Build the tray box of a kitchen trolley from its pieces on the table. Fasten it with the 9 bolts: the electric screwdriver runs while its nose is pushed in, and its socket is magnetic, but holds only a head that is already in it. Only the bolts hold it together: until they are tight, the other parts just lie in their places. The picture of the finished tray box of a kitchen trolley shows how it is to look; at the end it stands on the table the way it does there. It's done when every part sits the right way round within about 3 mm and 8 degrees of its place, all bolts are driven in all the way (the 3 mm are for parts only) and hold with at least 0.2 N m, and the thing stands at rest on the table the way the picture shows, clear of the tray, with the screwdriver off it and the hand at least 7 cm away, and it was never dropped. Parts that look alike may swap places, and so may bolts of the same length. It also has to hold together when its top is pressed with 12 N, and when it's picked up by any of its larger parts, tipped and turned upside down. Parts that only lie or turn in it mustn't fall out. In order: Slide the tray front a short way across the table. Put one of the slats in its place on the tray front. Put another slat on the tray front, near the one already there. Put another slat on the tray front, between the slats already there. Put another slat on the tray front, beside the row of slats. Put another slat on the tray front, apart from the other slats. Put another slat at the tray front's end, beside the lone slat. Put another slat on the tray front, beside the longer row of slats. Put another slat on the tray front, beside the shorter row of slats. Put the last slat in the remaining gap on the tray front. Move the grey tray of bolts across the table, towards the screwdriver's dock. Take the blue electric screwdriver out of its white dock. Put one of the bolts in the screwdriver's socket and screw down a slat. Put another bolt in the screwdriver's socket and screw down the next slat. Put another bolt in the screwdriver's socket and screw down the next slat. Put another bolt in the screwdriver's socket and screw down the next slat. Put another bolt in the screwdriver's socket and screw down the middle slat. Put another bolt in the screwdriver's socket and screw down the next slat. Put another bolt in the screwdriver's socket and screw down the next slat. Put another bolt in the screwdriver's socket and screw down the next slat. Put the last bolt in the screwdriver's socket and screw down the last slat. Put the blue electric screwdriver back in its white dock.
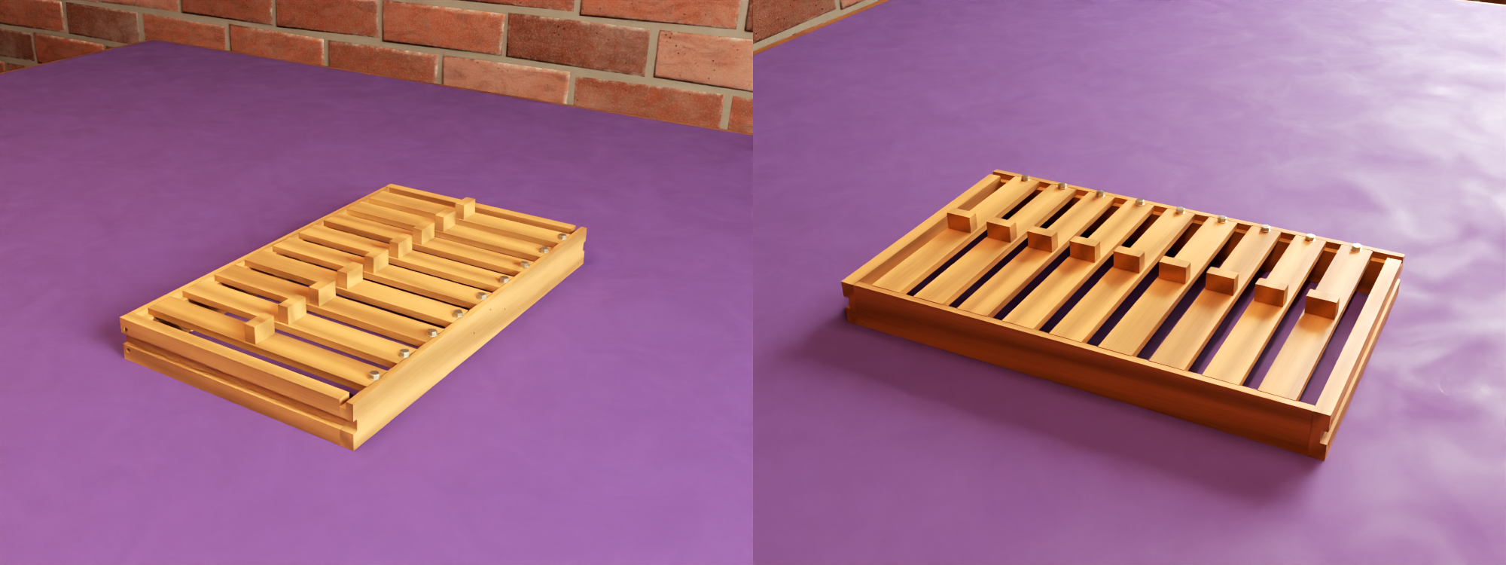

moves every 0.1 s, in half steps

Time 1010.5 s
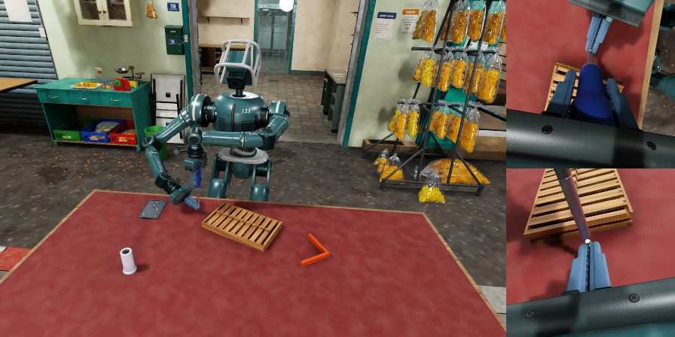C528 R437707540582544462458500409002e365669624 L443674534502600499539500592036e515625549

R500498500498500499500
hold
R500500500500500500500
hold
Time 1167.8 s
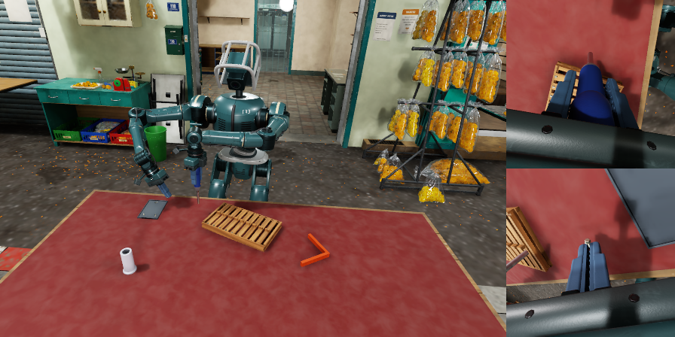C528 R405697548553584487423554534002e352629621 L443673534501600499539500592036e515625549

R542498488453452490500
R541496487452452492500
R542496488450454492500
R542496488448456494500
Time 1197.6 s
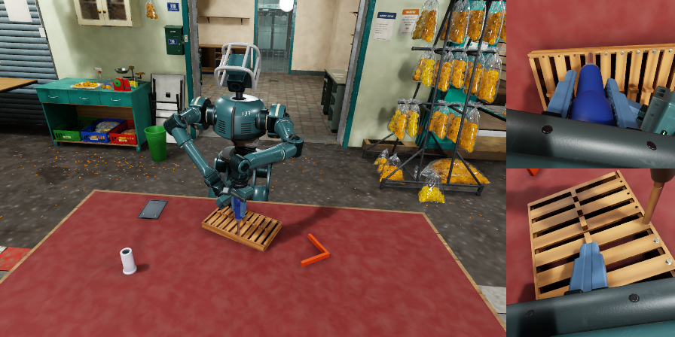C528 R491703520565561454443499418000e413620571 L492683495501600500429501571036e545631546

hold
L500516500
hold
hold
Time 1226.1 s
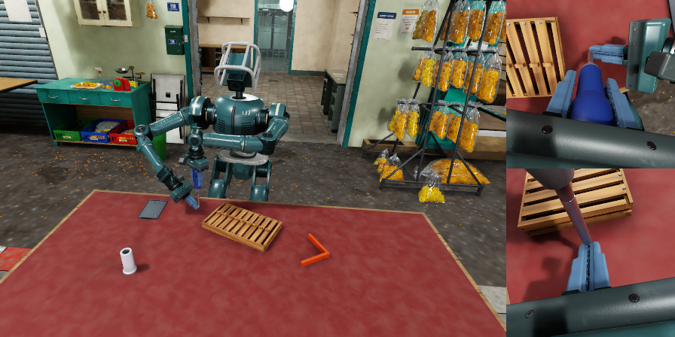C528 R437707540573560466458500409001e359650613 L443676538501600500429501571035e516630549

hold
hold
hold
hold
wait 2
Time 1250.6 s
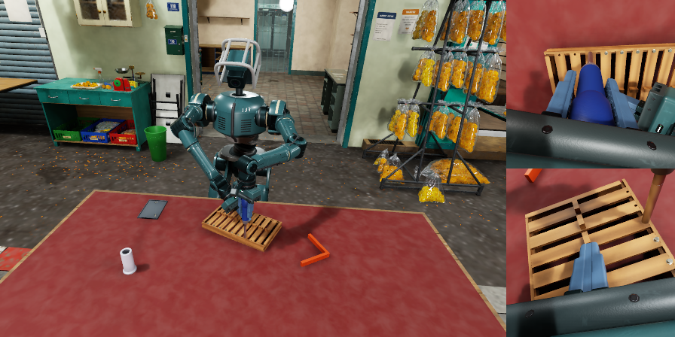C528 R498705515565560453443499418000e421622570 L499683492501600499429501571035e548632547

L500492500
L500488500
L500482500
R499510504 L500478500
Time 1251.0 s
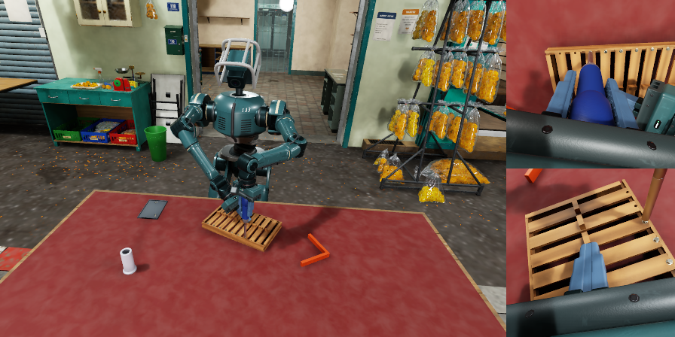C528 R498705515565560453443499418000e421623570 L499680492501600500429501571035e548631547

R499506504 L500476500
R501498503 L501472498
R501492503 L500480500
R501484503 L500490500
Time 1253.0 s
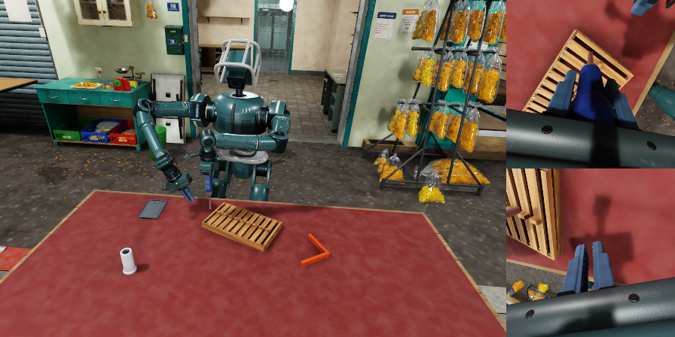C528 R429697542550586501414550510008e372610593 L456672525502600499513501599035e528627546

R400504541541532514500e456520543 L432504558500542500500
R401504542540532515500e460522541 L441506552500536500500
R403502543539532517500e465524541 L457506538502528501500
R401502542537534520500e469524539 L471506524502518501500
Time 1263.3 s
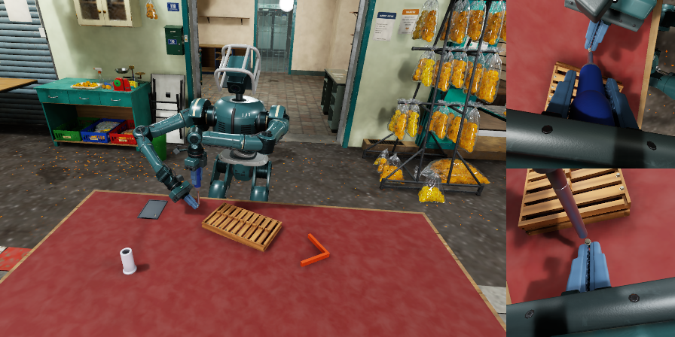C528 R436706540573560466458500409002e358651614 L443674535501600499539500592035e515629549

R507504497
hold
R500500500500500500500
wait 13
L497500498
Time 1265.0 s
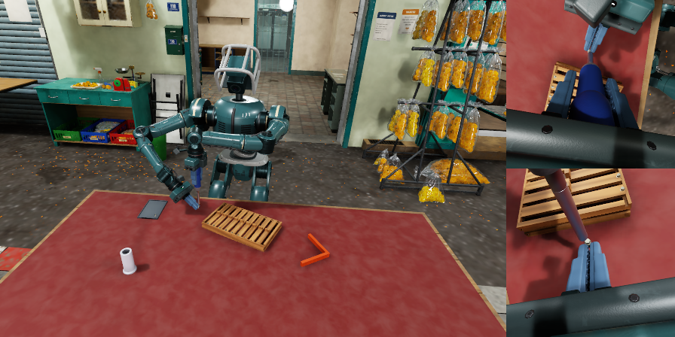C528 R437707540573560466458500409002e358652613 L443674535501600499539500592035e515629549

L497502498
L497504501
L499504502
L500504500
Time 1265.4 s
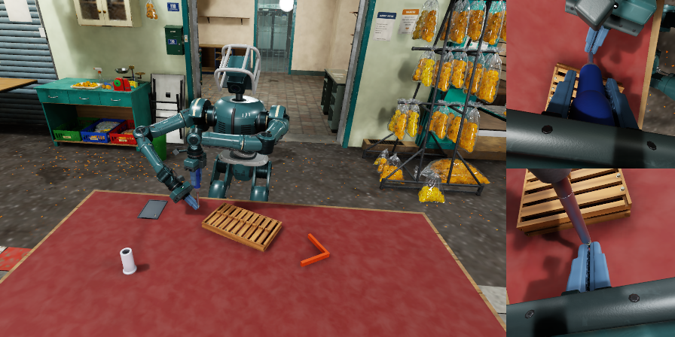C528 R437707540573560466458500409002e358652613 L443675535501600499539500592035e515630549

L500502500
L500502500
hold
L500500500
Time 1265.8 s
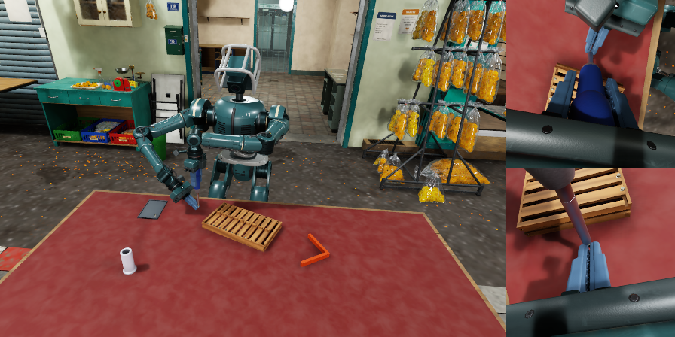C528 R437707540573560466458500409002e358652613 L443676534501600499539500592035e515630549

L500500500
L500502500
L502502501
R500498500 L500498500
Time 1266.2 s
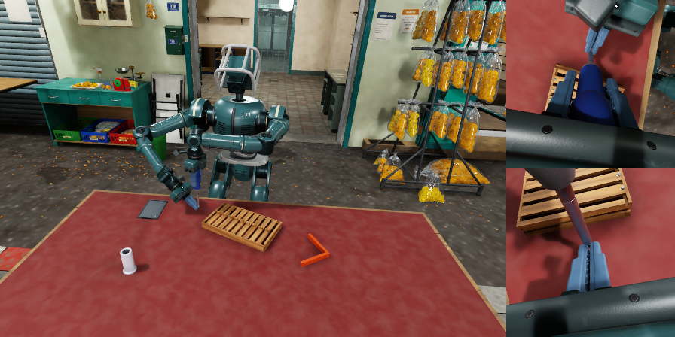C528 R437707540572560466458500409002e358652613 L443676535501600499539501592035e515630549

hold
hold
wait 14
L501500498
L501502496
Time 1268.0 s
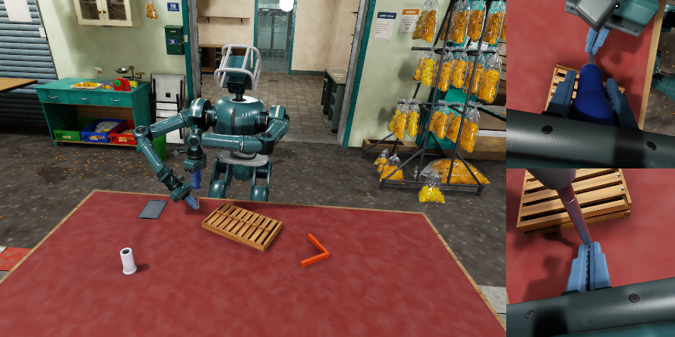C528 R437707540572560466458500409002e358652613 L443676534501600499539500592035e515630549

L502502501
L503502507
L499500504
L494498498
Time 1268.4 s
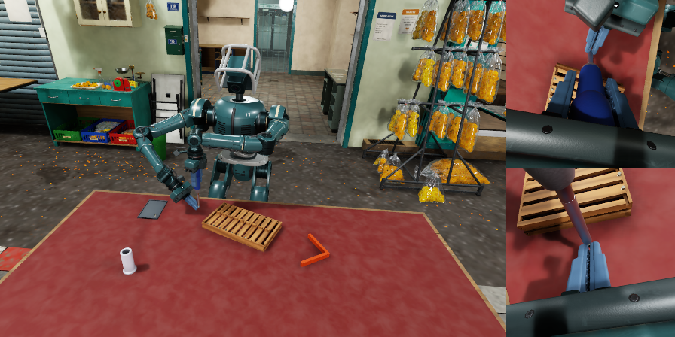C528 R437707540572560466458500409002e358652613 L443676535501600499539501592035e515630549

L499500497
L506500502
L502500504
L495500504
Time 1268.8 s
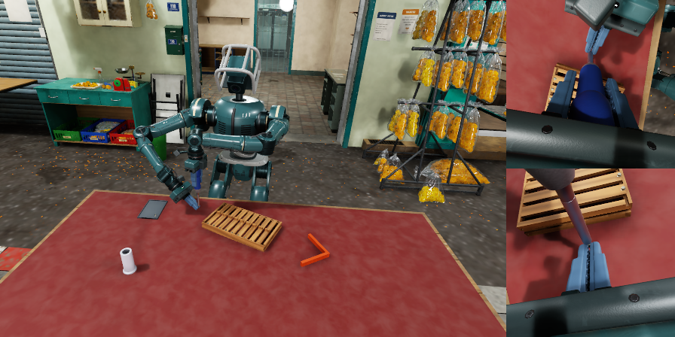C528 R437707540572560466458500409002e358652613 L443676535501600498539501592035e515630549

L496500499
L503500495
L505500496
L502500501
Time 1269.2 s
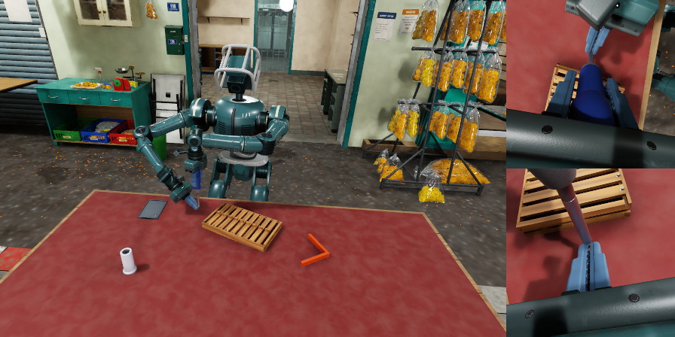C528 R437707539572560466458500409002e358652613 L443676534501600499539500592035e515630549

hold
hold
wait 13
L503500499
L504500498
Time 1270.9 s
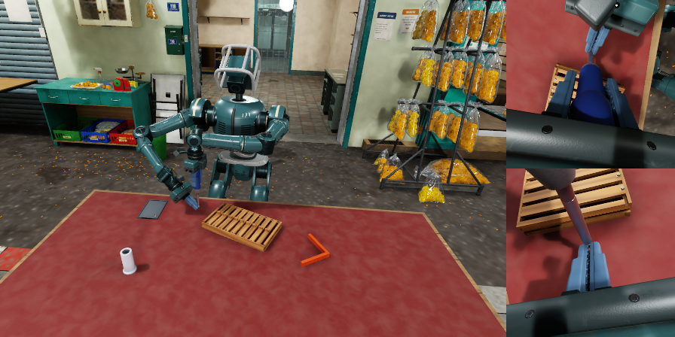C528 R437707540572560466458500409002e358652613 L443676534501600499539501592035e515630549

L500500500
L494500505
L496500502
L499500494
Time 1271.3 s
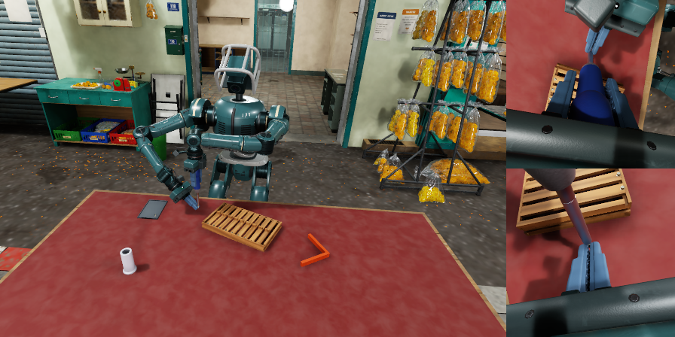C528 R437707540572560466458500409002e358652613 L442676535502600498539501592035e514630549

L502502497
L504502505
L500500507
L494500498
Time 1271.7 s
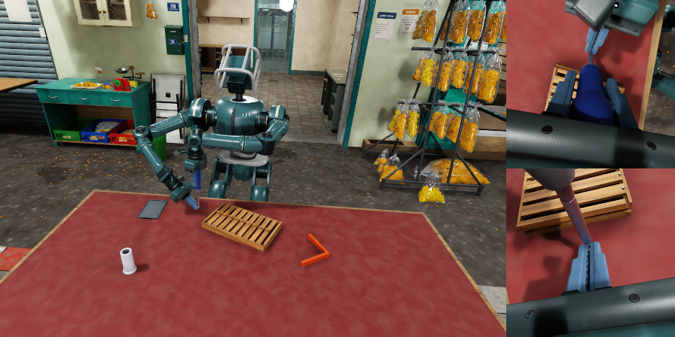C528 R437707540572560466458500409002e358652613 L443676535501600498539501592035e515630549

L497500498
L504502501
L506500502
L500500500
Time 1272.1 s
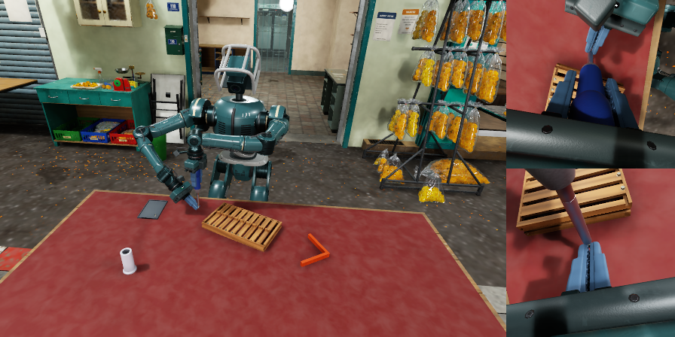C528 R437707540572560466458500409002e358652613 L443676534501600499539501592035e515630549

hold
hold
hold
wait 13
L500500500500498500500
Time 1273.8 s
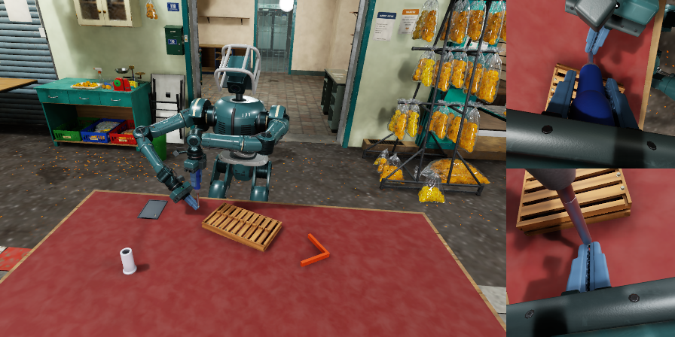C528 R437707540572560466458500409002e358652613 L443676534501600499539501592035e515630549

L500500500500484500500
L500500500500468500500
L500500500500460500500
L502500501500460500500
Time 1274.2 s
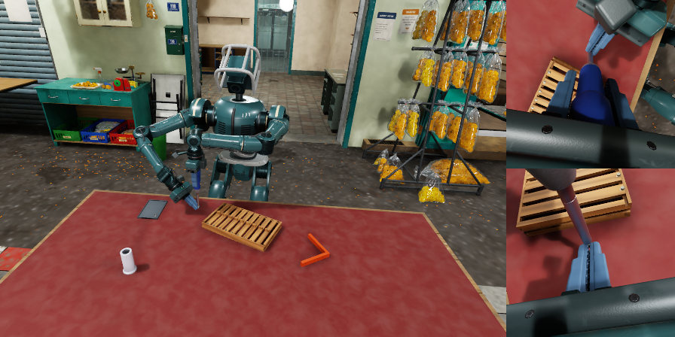C528 R437707540572560466458500409002e358652613 L443676535502600499517500599035e514630549

L501500503500462500500
L499500502500460500500
L499500502502460501500
L499498502502460501500
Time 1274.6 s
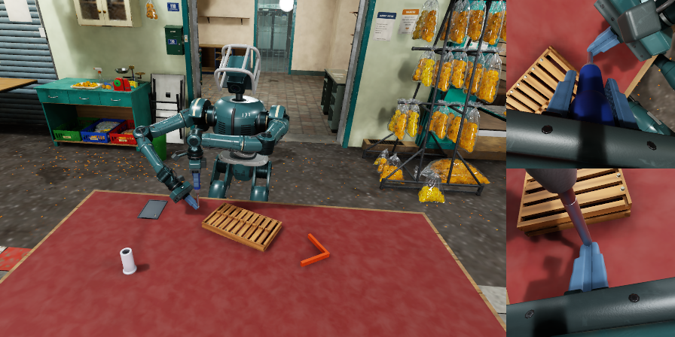C528 R437707540573560466458500409000e358652613 L443676536502600500487501599035e515630549

L500500500500462500500
L500498500500462500500
L500498500502460501500
L500498500502460501500
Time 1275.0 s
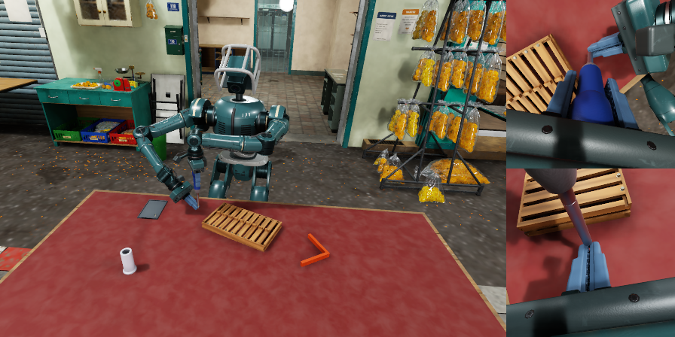C528 R437707540572560466458500409002e358652613 L443676536502600500459501591035e515630549

L500498500500460500500
L499498502500460500500
L499498502500462500500
L500498500500464500500
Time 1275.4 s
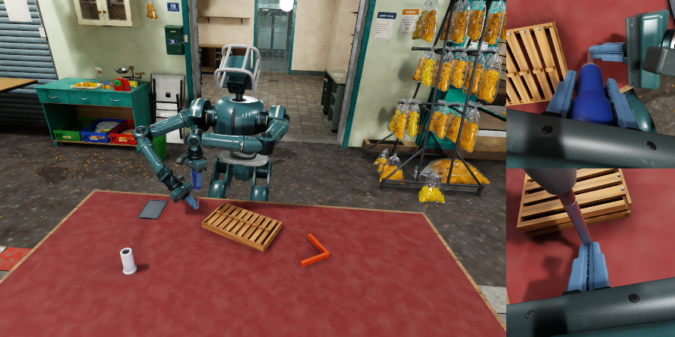C528 R437707540573560466458500409001e358652613 L443676537502600500434501575035e515630549

L500496500502478501500
L502496501502492501500
L502496501
hold
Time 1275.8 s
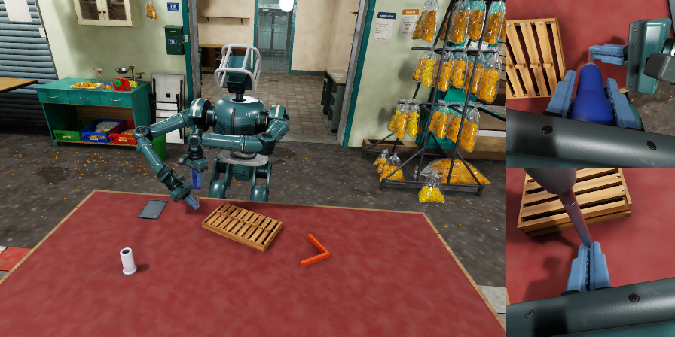C528 R437707540573560466458500409002e358652613 L443676537501600500429501571035e515630549

hold
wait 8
R500502500500500500514
R500502500500500500508 L500498500
L500500500
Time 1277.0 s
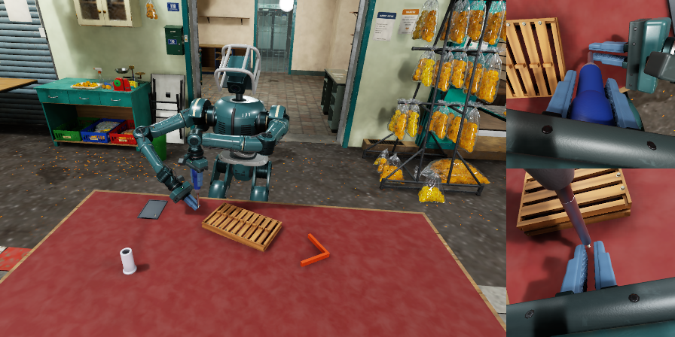C528 R437707540573560466458500409010e358652613 L443676537501600501429500571035e515630549

hold
hold
L500496500
L500492500
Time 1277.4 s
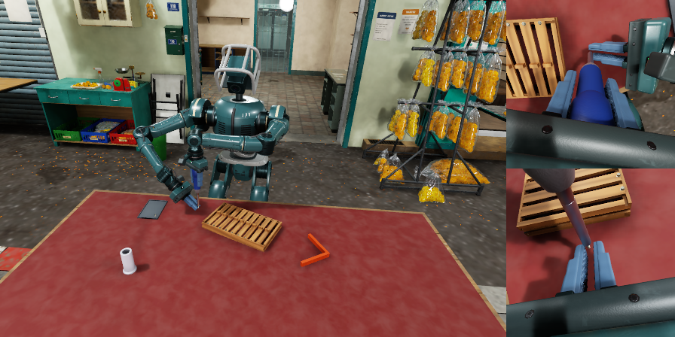C528 R437707540573560466458500409010e358652613 L443676537501600501429500571035e515631549

L500484500
L500478500
L505480496
R500500500500500500491 L515488488
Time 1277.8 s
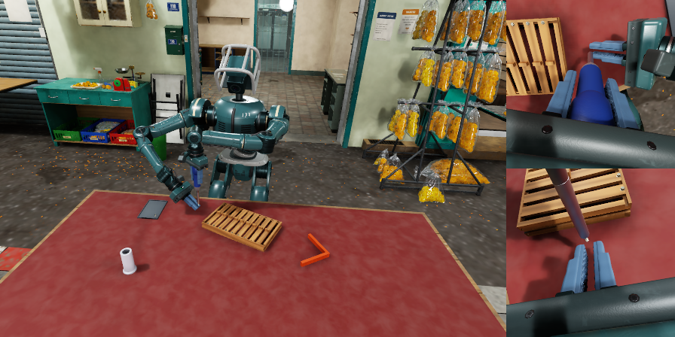C528 R437707540573560466458500409010e358652613 L444673537501600501429500571035e515629549

R506496499 L534492475
R512490496 L553494461
R528482488500502500500 L567496449
R545478480502504501500 L575498440
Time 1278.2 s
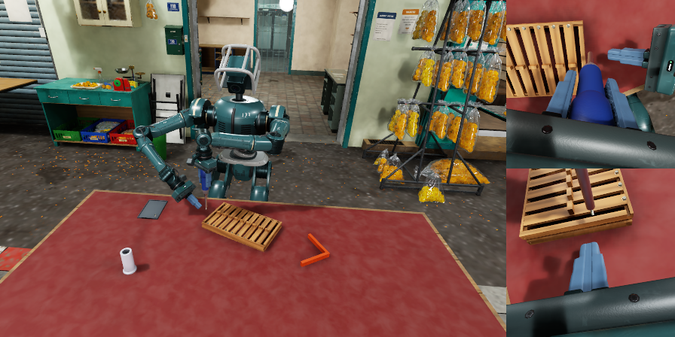C528 R441704538572560465457500410000e359651611 L455672528501600501429500571035e524629547

R564482473502506501500 L580498436
R577488468500506500500 L584498436
R587492465499506502500 L583498438498500499500
R589492461499506502500e567452415 L583498438
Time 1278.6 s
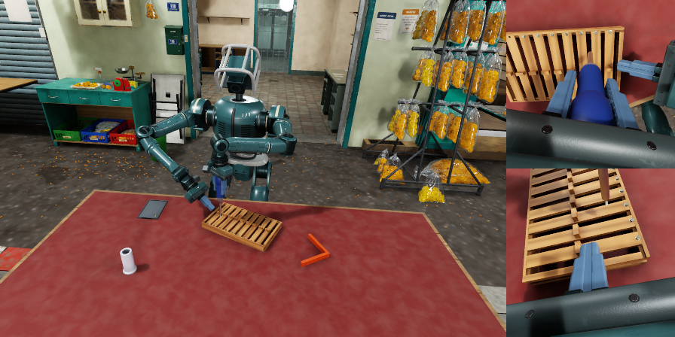C528 R458702531570561463453499412000e368645597 L473672514501600501429501571035e537629546

R588494463500508500500e574452420 L582496437
R586496466500508500500e572482437 L580494436
R586498466502506501500 L578496435
R586494462500508500500 L579496438
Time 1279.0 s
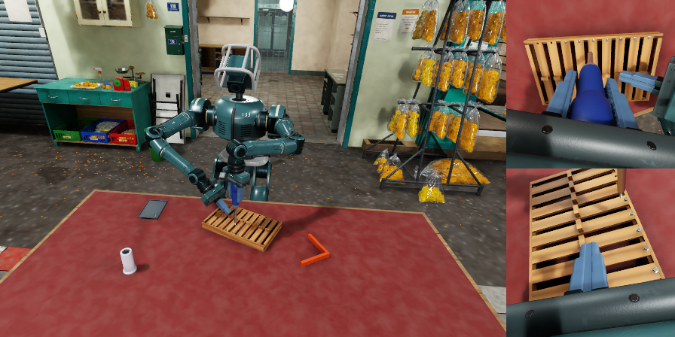C528 R477701523568561460449499414000e383641582 L491671500501600501429500571035e546628546

R585496464500508500500 L575504442
R585496461500508500500 L570508444
R582498464500508500500e578520471 L554514457
R577500468500508500500 L537522470
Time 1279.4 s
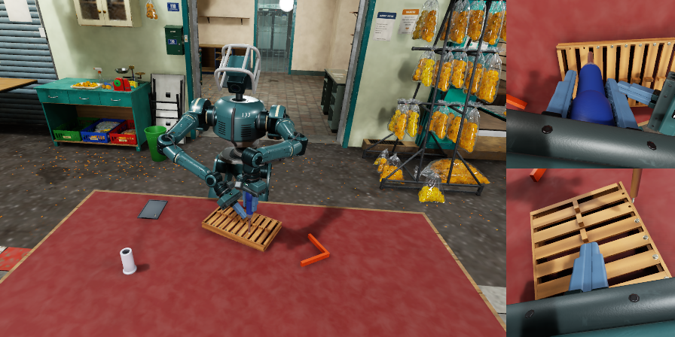C528 R496700516566561456445499417000e399647576 L504674490501600501429500571035e549629547

R564504473 L518522484
R546510478500504500500 L506516495
R526512486 L500508500
R511512495500502500500
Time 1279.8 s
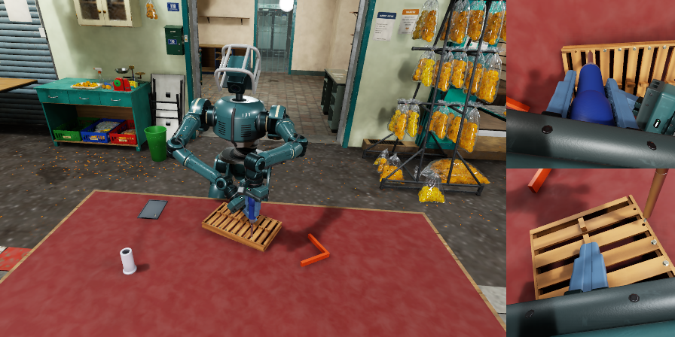C528 R505702512565561454443499418000e411650573 L506678488502600500429501571035e549630547

R501508498
hold
hold
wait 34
L500502500
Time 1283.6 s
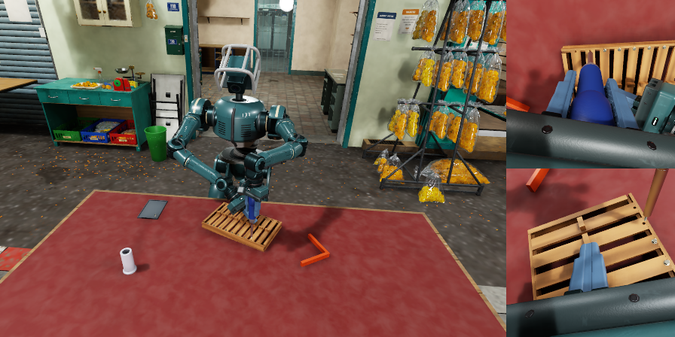C528 R505703512565561454443499418000e412650573 L506678488502600500429501571035e549630547

L502506501
L502506501
L502504501
L500502500
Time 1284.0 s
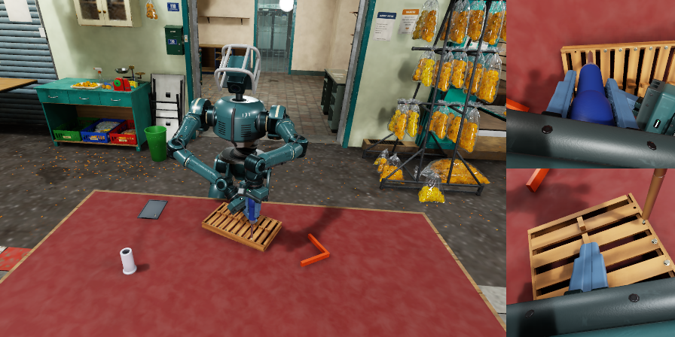C528 R505703512565561454443499418000e412650573 L506679488502600500429501571035e550631547

L500502500
L500502500
hold
L500500500
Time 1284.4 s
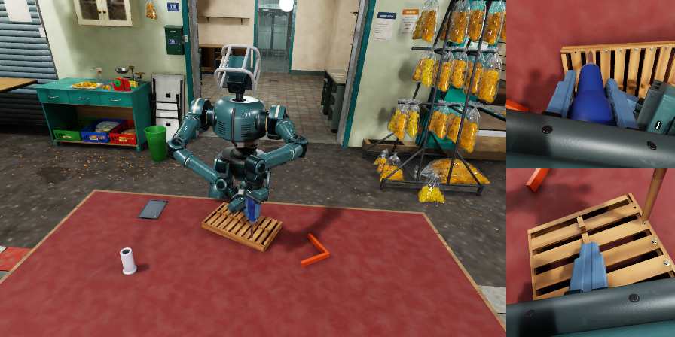C528 R505703512565561454443499418000e412650573 L506680488502600500429501571035e550632547

L500500500
L500502500
L499504502
hold
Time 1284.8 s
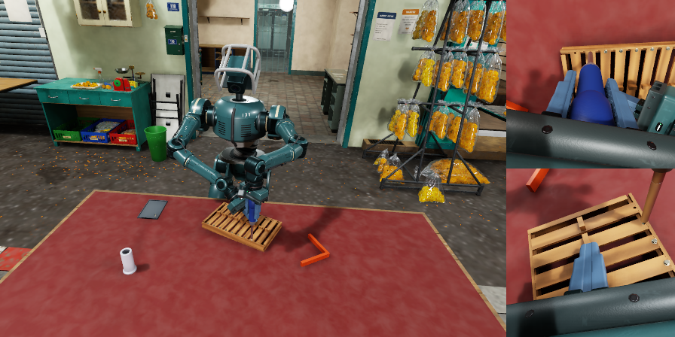C528 R505703512565561454443499418000e412650573 L506681488502600500429501571035e550632547

L500502500
L500502500
L500502500
L500498500
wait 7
L503500499
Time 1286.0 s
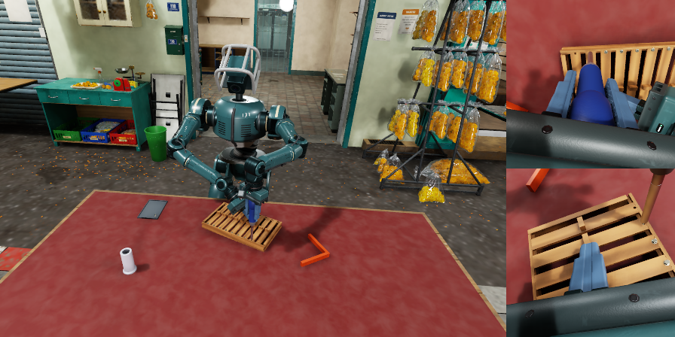C528 R505703512565561454443499418000e412650573 L506681488502600500429501571035e550632547

L504502501
L502502501
L495502504
L492502504
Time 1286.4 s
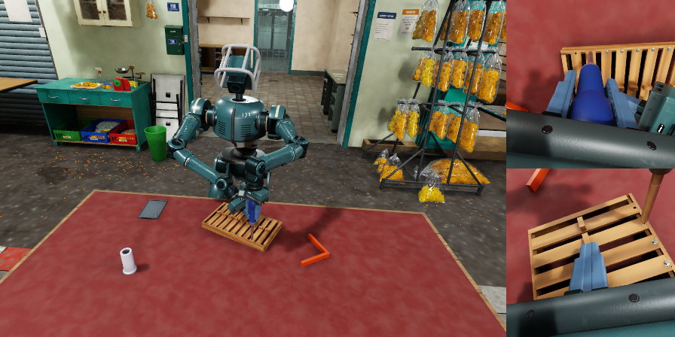C528 R505703512565561454443499418000e412650573 L506681488502600500429501571035e550632547

L492504504
L498504499
L503504495
L507502493
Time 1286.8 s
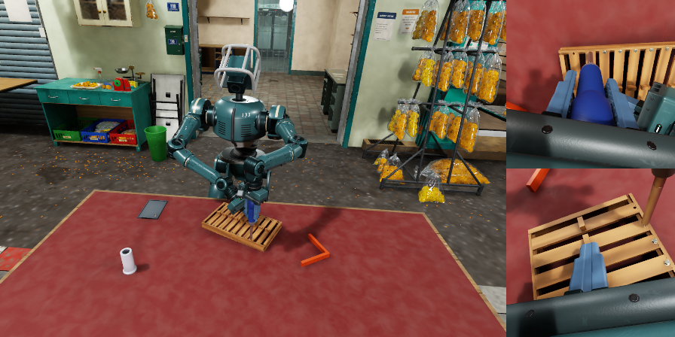C528 R505703512565561454443499418000e412650573 L505681488501600501429501571035e549632547

L509502494
L507502500
L504502505
L497502508
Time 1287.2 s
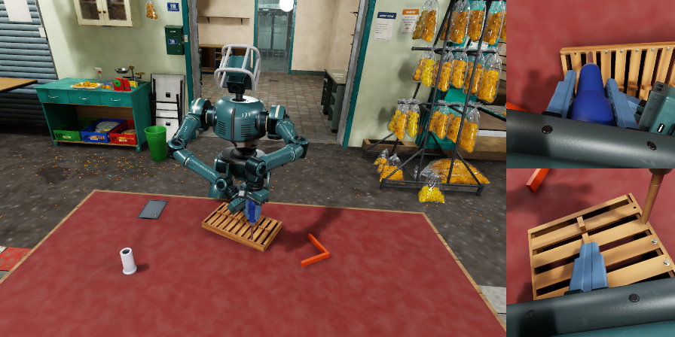C528 R505703512565561454443499418000e412650573 L506681488501600500429501571035e551632547

L494502505
L497502501
L501502498
hold
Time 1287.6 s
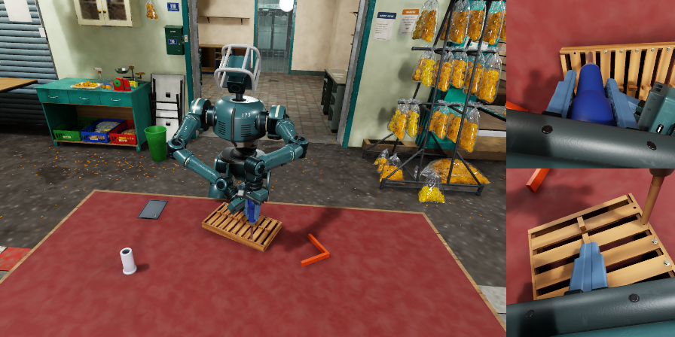C528 R505703512565561454443499418000e412650573 L506681488502600500429501571035e550632547

L501502498
hold
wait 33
L502504501
L500508500
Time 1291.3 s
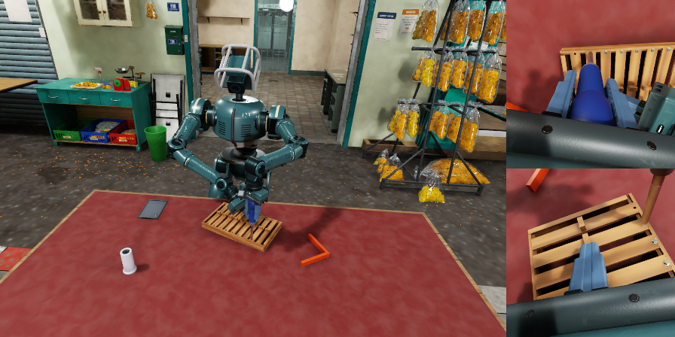C528 R505703512565561454443499418000e412650573 L506682488501600500429501571035e550632547

L500512500
L500514500
hold
L500512500
